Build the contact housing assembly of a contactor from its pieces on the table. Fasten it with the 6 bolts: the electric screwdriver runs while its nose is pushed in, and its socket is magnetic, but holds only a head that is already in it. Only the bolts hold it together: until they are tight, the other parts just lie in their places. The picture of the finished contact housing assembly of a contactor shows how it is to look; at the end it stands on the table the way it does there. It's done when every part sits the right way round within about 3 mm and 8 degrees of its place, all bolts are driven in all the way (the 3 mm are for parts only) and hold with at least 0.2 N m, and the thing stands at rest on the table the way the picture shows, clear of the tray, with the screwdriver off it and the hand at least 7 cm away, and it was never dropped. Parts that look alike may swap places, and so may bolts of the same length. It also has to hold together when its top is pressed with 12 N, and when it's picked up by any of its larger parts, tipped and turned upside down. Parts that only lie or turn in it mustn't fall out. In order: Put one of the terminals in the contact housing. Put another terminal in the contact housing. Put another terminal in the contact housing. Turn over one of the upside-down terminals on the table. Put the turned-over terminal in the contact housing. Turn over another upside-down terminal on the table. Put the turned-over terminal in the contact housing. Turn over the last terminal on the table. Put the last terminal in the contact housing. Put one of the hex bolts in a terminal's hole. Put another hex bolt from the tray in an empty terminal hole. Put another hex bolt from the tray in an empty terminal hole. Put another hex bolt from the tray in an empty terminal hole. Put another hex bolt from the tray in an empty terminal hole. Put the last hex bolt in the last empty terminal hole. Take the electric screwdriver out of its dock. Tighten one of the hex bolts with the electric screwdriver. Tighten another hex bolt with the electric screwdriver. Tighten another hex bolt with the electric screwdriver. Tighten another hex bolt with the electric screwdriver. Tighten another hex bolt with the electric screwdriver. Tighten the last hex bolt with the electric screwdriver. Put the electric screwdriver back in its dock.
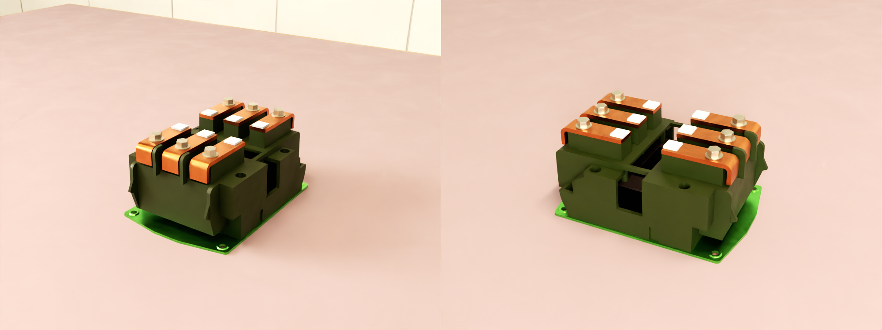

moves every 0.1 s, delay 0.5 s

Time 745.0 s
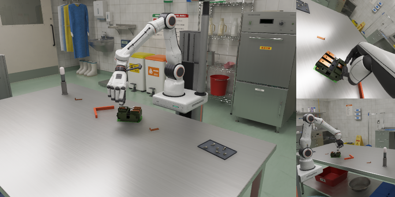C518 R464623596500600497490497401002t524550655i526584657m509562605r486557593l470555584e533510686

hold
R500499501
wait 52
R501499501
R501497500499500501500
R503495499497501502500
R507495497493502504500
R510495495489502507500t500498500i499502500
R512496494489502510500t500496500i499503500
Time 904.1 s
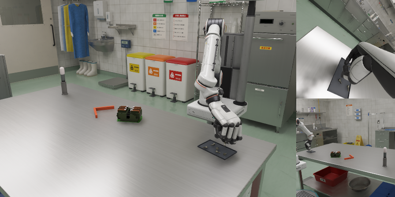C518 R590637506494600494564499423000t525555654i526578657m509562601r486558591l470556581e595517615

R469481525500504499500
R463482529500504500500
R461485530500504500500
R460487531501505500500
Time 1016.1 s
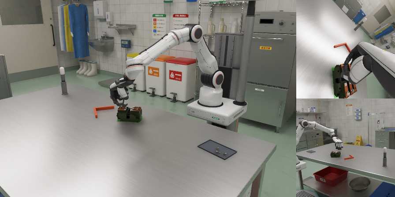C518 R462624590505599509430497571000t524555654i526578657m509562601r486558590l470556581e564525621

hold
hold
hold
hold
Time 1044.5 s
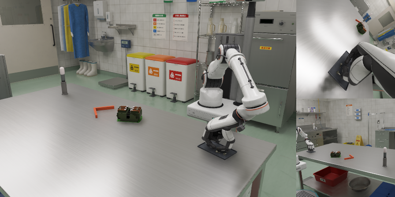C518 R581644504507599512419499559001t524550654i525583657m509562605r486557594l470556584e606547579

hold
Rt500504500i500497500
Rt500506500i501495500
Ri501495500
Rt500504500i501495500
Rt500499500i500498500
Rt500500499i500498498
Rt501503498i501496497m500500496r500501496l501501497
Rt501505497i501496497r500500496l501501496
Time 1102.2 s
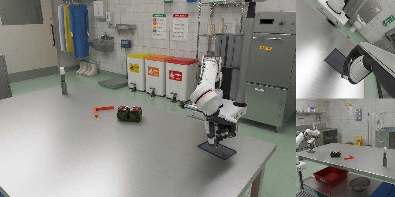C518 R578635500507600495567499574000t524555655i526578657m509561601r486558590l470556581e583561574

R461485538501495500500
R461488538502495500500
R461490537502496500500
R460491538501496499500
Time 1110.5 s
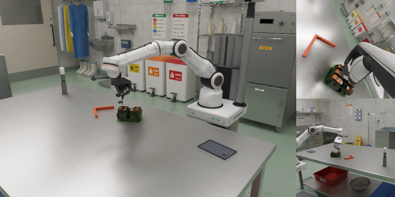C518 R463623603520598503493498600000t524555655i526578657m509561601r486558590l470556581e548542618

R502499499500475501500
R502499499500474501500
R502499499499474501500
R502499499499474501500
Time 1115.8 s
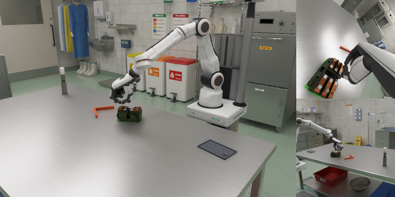C518 R463625602502598520401500511000t524555655i526578657m509561601r486558590l470556581e578517635

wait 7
R500499501
hold
hold
hold
hold
hold
hold
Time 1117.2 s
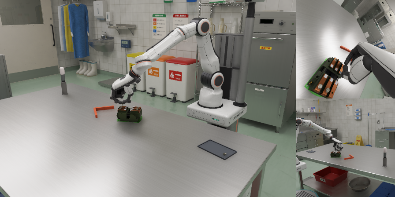C518 R463625602502598520401500511000t524555655i526578657m509561601r486558590l470556581e578517636

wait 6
R500501500e501505500
R501503500
R501503500
hold
hold
hold
R501499501
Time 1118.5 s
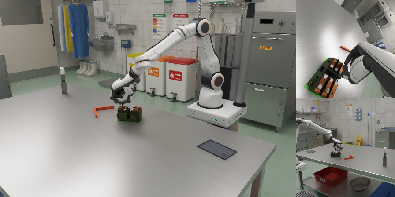C518 R463626602502598520401500511000t524555655i526578657m509561601r486558590l470556581e578518636

hold
hold
hold
hold
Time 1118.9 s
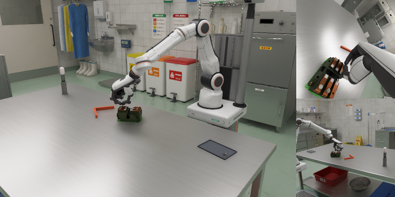C518 R463626602502598520401500511000t524555655i526578657m509562601r486558590l470556581e578518635

hold
hold
R500500500
hold
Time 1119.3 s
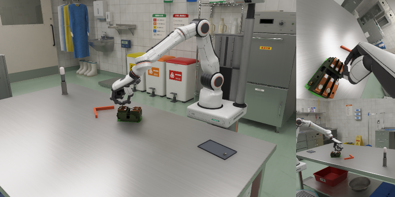C518 R463626602502598520401500511000t524555655i526578657m509562601r486558590l470556581e578518636

R501500501
hold
hold
hold
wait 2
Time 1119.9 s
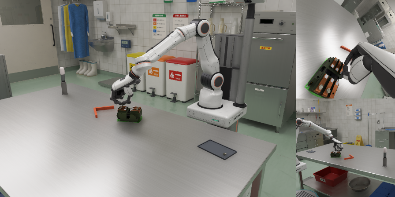C518 R463627602502598520401500511000t524555655i526578657m509562601r486558590l470556581e577518635

hold
hold
hold
hold
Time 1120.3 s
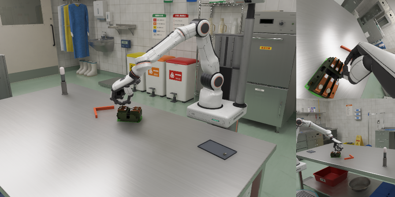C518 R463627602502598520401500511000t524555655i526578657m509562601r486558590l470556581e578518636

hold
R501500500
R501502500
hold
R500502501
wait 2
R501499500
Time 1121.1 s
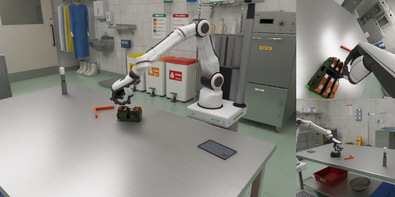C518 R463627602502598520401500511000t524555655i526578657m509562601r486558590l470556581e578518635

hold
hold
Ri500499500
Rt500499500i500501500
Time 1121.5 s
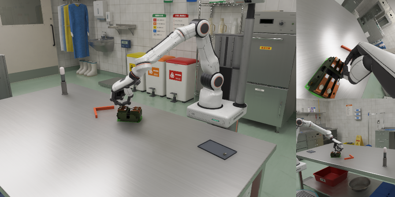C518 R463628602502598520401500511000t524555655i526578657m509562601r486558590l470556581e577519635

R501497501
R501495501t500498500i500502500
R501493501t500499500m500500502r500500502l500500501
R500491501m500500503r500499503l500500502
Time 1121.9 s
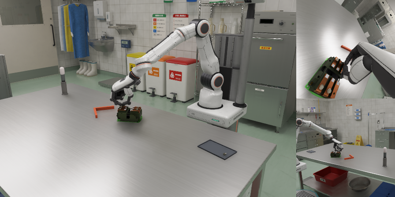C518 R463628602502598520401500511000t524555655i526578657m509562601r486558590l470556581e577519635

R500489503l500500503
R501489506m500500502r500500502
R502490508
R502492509r500500501
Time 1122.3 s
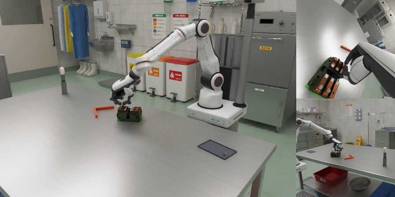C518 R463627602502598520401500511000t524553655i526579657m509562601r486558590l470556581e578518635

R501495506
hold
hold
hold
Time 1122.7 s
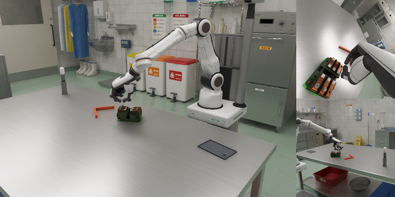C518 R463622604502598520401500511000t524553655i526580657m509562605r486557593l470556584e580517637

R501499501
hold
hold
hold
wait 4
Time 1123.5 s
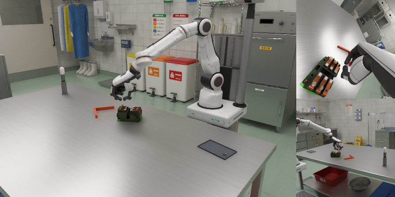C518 R464621606502598520401500511000t524553655i526580657m509562605r486557594l470556584e581517638

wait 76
R500498500
R501496500
R502494499
R505492497
R509491493500501500500t500497500i499503500
R514490488500503500500
R521490482500504500500
R530490474500505500500
R537492468500505500500
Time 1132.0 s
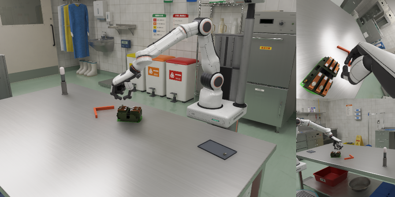C518 R464619605502598520401500511000t524553655i526580657m509562605r486557594l470556584e582517638

R540494465500506500500
R540496465499506499500
R541498464499506498500
R542500463499507498500
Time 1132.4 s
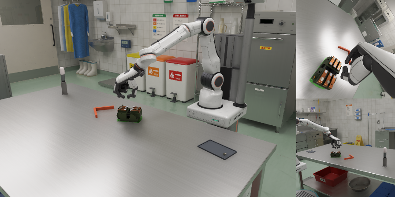C518 R473615597502598519401499516001t524550655i525583657m509562605r486557594l470556584e586515638

R542501463500507499500
R540502465500506499500
R541503464499506498500
R541503465499507498500
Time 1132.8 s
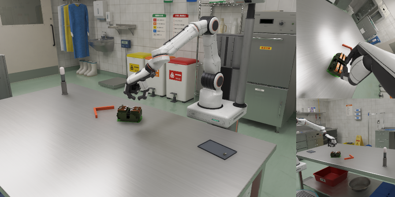C518 R488613584503598518403498524001t524550655i525583657m509562605r486557594l470556584e590515637

R541503464499507499500
R541504463499506499500
R541504464499506498500
R540505464499506498500
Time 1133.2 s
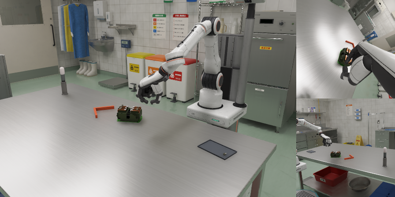C518 R508614567504598517406498535001t524550655i525583657m509562605r486557594l470556584e592516630

R540506465499506499500
R540507465499507499500
R540507465499507499500
R539507465499506499500
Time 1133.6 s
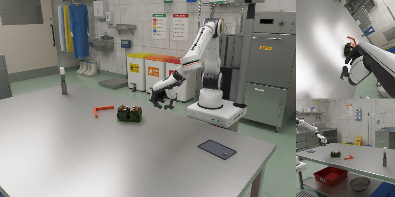C518 R526615551506599516410498544001t524550655i525583657m509562605r486557594l470556584e593518621

R540508465499506499500
R539509466499506498500
R540511466499506499500
R540512466499506499500
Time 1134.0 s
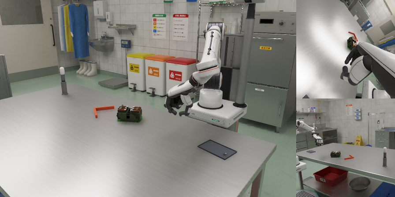C518 R544618535506599514415498553001t524550655i525583657m509562605r486557594l470556584e595524609

R541512466499506499500
R540514466499506499500
R539517466498506499500
R536521468498506499500
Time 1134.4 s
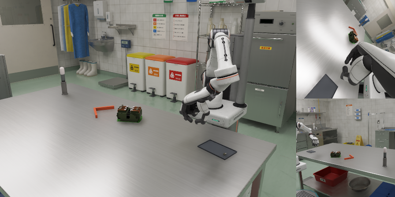C518 R559621522508599514420498560001t524550655i525583657m509562605r486557594l470556584e598530598

R531522473499505499500
R522520480499503499500
R513518488499502499500
R507514494
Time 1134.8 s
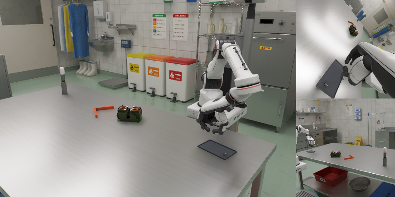C518 R579628505508599512426498568001t524550655i525583657m509562605r486557594l470556584e604547581

R503510497
R501505499
hold
hold
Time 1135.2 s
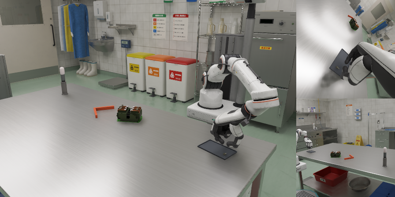C518 R589636497508599512430497572001t524550655i525583657m509562605r486557594l470556584e608559572

R500499501
hold
hold
hold
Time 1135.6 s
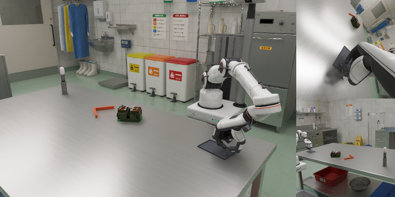C518 R590640495509599511431498572001t524550655i525583657m509562605r486557594l470556584e608564570

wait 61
R498500500499500500500
R495502498
R492503496499501500500
R492504495
R493503495
R495503496
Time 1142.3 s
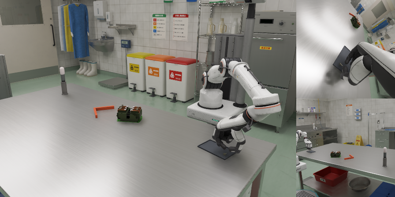C518 R590640495509599511431499572001t524550655i525583657m509562605r486557594l470556584e608564570

R497503498
R499503500
R500501500
R501499500
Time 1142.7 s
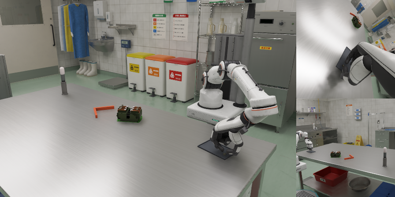C518 R587642492510599510431499573001t524550655i525583657m509562605r486557594l470556584e607568568

R502499499
R502499499
R501500500
R501499501
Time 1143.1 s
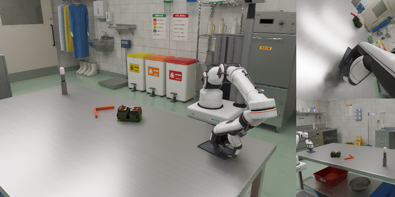C518 R586643491509599510431499573001t524550655i525583657m509562605r486557594l470556584e606570568

R500499502
R499499503
R497500504
R496501505
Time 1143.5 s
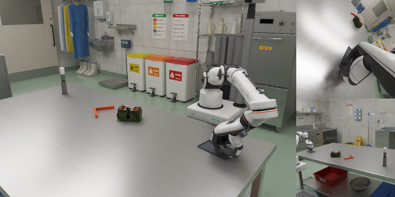C518 R587644491509599510431499573001t524550655i525583657m509562605r486557594l470556584e606572567

hold
R499499502
hold
hold
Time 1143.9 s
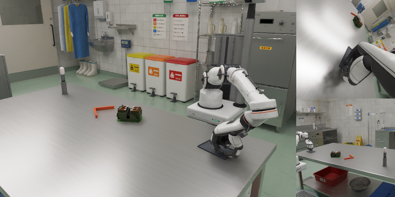C518 R587644491509599510431499573001t524550655i525583657m509562605r486557594l470556584e607571567

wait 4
Rt500504500i500497500
Rt500506500i501494500
Rt500506500
Rt500504500i501494500
Rt500499500i500498499
Rt501501498i501496497m500500499r500500499
